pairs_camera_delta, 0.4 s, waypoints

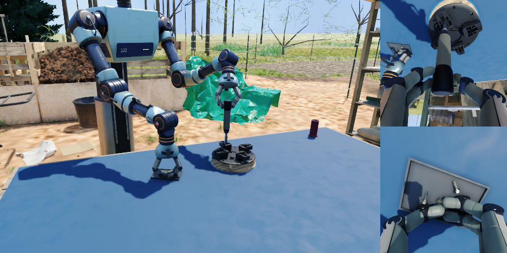R -90 201 1057, 0 95 32, 97 -7 22, 0, tips 0 -7 129, 12 6 130, -12 6 130. L 165 -96 1156, -6 95 -31, 100 3 -9, 27, tips 0 22 144, 12 -22 146, -12 -22 146. Base. Camera 1289, 0 -95 -32

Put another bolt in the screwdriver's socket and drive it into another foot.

R: position x=-1 y=+0 z=+1 rotation rx=+0.0 ry=+0.0 rz=-0.1 grip=+1 thumb thumb_x=+0 thumb_y=+2 thumb_z=-1 index index_x=+0 index_y=-2 index_z=-1 middle middle_x=+0 middle_y=-3 middle_z=-1 | L: position x=+0 y=+0 z=+0 rotation rx=+0.4 ry=-0.2 rz=+0.5 grip=-15 thumb thumb_x=+0 thumb_y=-22 thumb_z=-9 index index_x=+0 index_y=+18 index_z=-6 middle middle_x=+0 middle_y=+20 middle_z=-8
